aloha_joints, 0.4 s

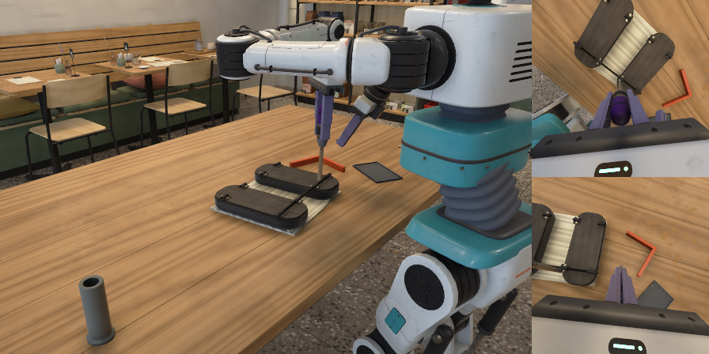R joints 79 26 -95 120 48 -77 -106, 440 -10 131, 44 20 -87, 41 -91 0, 2. L joints 88 40 -84 121 91 -96 -29, 366 137 205, 0 1 -100, 94 -34 0, 32. Torso joints 376. Base. Camera -483 880 565, 76 -51 -40, -55 -83 0
[1.542, 0.705, -1.457, 2.120, 1.596, -1.669, -0.497, 0.25, 1.371, 0.462, -1.665, 2.099, 0.834, -1.347, -1.843, 0.01, 0.376, 0.000, 0.000, 0.000]

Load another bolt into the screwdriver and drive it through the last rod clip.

[1.543, 0.705, -1.456, 2.120, 1.598, -1.670, -0.497, 0.00, 1.287, 0.403, -1.742, 2.085, 0.464, -1.196, -1.813, 0.00, 0.376, 0.000, 0.000, 0.000]
